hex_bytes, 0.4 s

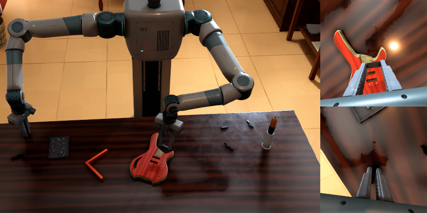R -663 1533 1389, 0 100 0, -50 0 -86, 11. L 63 1468 1266, -8 99 -8, 89 3 -46, 38. Base. Camera 1547, 2 69 72, 100 -3 0

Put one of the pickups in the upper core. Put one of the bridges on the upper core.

800800800800800800FFF68575494F7FD7CA74AC7E800800800
